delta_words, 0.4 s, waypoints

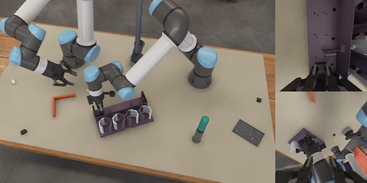R -330 989 799, 70 70 11, 21 -36 91, 42. L -202 1202 743, 6 99 -14, 34 -15 -93, 20. Camera 2011, 0 81 59, 100 0 0

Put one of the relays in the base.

L down 2 tipaway 0 close 1
